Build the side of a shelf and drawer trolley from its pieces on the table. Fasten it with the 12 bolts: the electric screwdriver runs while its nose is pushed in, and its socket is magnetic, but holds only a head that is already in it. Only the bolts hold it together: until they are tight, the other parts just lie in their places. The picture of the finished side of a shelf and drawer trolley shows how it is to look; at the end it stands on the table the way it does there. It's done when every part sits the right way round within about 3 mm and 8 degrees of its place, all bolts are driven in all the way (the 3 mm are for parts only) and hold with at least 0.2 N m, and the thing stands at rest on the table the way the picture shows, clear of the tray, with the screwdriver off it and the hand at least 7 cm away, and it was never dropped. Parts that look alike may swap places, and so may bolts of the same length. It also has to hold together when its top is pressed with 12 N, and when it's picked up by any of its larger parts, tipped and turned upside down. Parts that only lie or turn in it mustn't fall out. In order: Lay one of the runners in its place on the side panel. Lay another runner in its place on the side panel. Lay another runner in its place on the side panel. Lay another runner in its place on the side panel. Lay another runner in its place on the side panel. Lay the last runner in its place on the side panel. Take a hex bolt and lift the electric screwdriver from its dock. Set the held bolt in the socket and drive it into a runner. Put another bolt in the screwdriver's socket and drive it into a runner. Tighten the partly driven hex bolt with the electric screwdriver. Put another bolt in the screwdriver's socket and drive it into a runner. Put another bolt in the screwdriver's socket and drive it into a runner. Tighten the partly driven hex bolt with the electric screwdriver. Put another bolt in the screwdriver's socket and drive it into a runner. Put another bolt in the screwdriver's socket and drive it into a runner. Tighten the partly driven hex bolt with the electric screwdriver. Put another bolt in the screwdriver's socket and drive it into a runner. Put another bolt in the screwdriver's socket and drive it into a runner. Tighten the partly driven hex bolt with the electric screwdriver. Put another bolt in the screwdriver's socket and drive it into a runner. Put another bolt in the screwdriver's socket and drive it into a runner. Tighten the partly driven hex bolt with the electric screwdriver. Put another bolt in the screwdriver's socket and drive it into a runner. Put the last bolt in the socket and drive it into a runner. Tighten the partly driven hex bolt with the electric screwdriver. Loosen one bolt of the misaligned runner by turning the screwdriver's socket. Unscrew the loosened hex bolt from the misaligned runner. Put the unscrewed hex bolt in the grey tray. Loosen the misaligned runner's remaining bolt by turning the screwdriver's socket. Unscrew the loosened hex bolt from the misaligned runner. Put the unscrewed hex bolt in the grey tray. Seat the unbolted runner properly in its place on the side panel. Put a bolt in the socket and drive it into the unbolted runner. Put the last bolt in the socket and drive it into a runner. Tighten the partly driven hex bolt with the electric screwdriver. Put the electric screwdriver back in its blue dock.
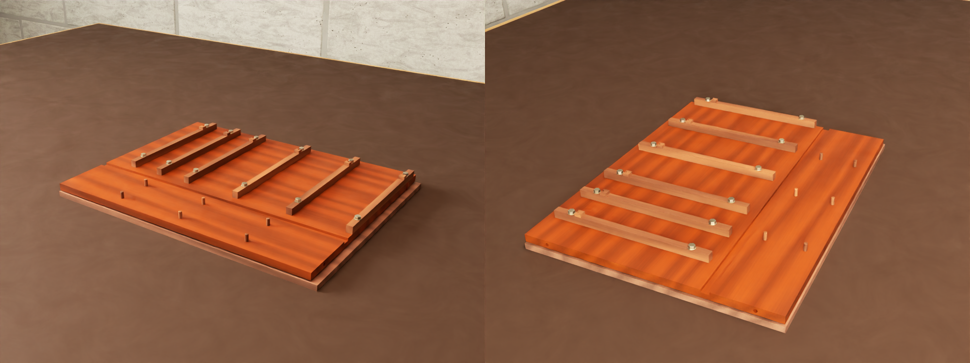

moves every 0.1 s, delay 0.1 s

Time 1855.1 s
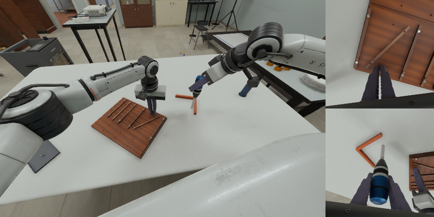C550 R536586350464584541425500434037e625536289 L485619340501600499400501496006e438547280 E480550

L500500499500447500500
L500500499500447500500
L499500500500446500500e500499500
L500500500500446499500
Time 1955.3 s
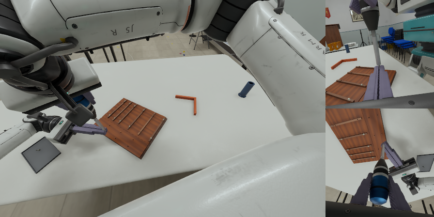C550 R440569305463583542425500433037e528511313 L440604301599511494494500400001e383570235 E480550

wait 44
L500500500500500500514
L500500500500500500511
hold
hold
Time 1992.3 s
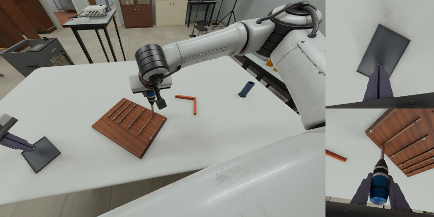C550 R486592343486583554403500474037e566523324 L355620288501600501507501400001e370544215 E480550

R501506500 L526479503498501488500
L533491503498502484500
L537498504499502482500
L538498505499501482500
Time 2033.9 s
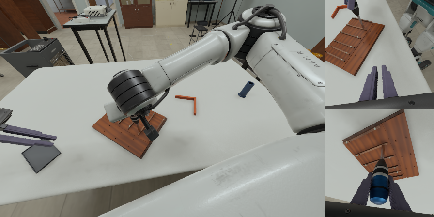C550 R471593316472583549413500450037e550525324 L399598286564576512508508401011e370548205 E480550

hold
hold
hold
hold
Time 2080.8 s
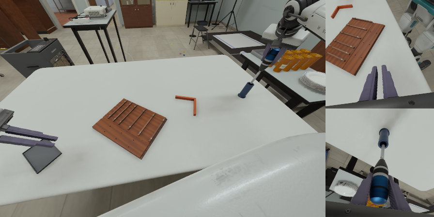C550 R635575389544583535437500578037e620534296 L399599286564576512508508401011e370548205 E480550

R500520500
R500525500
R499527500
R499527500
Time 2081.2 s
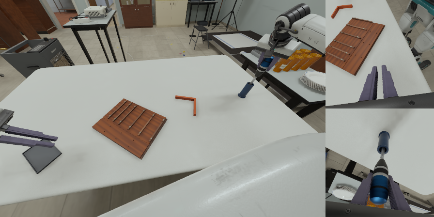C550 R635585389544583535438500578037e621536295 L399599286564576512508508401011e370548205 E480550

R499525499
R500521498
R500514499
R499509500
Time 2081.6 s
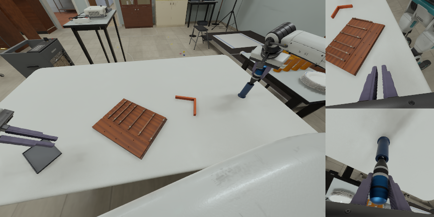C550 R635596389544583535437500578037e621538294 L399599286564576512508508401011e370548205 E480550

R499507500
R499506499
hold
hold
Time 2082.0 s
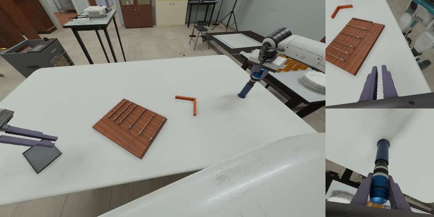C550 R635599389544583535437500578037e621539294 L399599286564576512508508401011e370548205 E480550

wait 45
R500501501500500500533
hold
hold
R501501500
hold
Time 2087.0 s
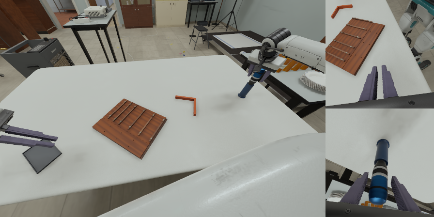C550 R634599389544583535437501578070e621539294 L399599286564576512508508401011e370548205 E480550

hold
R500499500500500500503
R497493498
R494484496500500500507
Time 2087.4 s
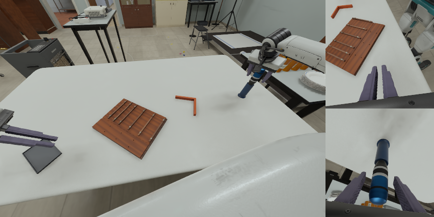C550 R634599389544583535437501578073e621539294 L399599286564576512508508401011e370548205 E480550

R490474493
R486467491500500500507
R485464490
R487465490500500500503
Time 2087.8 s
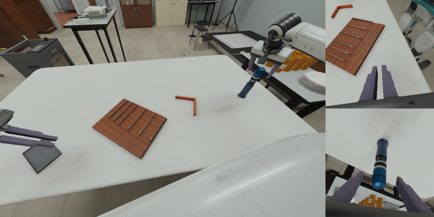C550 R629586385544583535437500578087e622538293 L399599286564576512508508401011e370548205 E480550

R490474492
R494483495
R497492498
hold
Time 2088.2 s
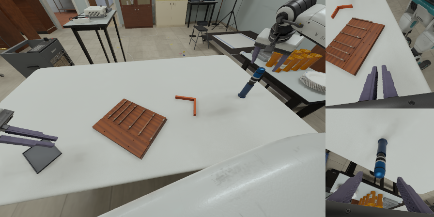C550 R626576382544583535437500578090e623536292 L399599286564576512508508401011e370548205 E480550

hold
hold
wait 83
L500499500501501499500
L501499500501502496500
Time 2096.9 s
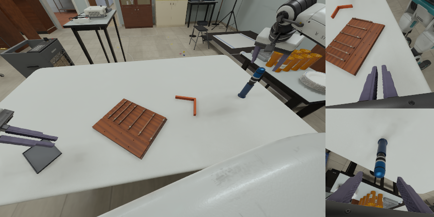C550 R626576382544583535437500578090e623536292 L399599286564576512508508401011e370548205 E480550

L502499499501503493500
L503498499502505490500
L502497499502505488500
L502497499501505488500
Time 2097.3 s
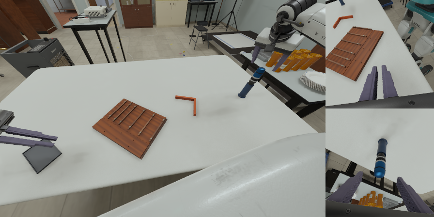C550 R626576382544583535437500578090e623536292 L400598286574567510503510401011e370550207 E480550

L502497499501505491500
L502499499501504494500
L501499500501502497500
hold
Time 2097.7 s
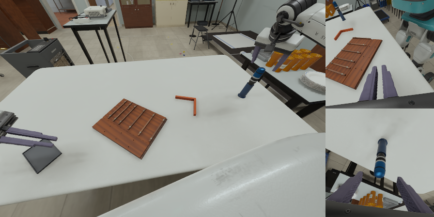C550 R626576382544583535437500578090e623536292 L401598286582557506499512401011e371553211 E480550

L500500500
hold
hold
hold
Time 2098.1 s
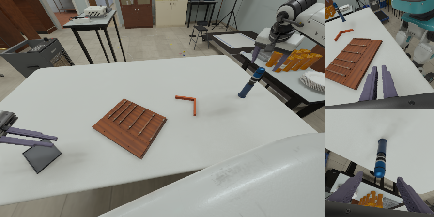C550 R626576382544583535437500578090e623536292 L401598286582557506498513401011e371553211 E480550

hold
hold
hold
hold
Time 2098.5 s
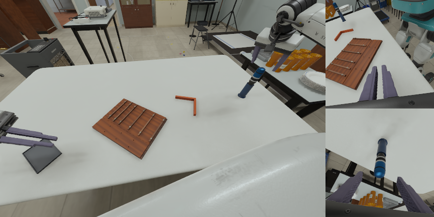C550 R626576382544583535437500578090e623536292 L401598286582557506498512401011e371553211 E480550

done
